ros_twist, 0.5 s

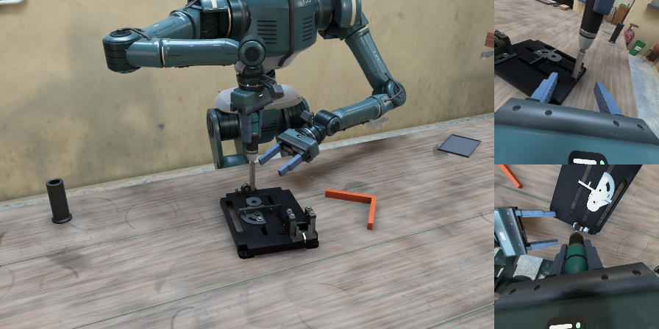R 374 -212 188, 0 0 -100, 50 -87 0, 30. L 359 -146 84, 24 -91 -34, -97 -26 0, 70. Base. Camera 1364 -634 655, -82 34 -45, 38 92 0

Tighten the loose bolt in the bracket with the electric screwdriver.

right_twist: {linear: {x: 0.000, y: -0.001, z: 0.001}, angular: {x: 0.00, y: 0.00, z: 0.00}}
right_gripper: {position: 0.000}
left_twist: {linear: {x: 0.000, y: 0.000, z: 0.000}, angular: {x: 0.00, y: 0.00, z: 0.00}}
left_gripper: {position: 0.070}
cmd_vel: {linear: {x: 0.000, y: 0.000}, angular: {z: 0.000}}
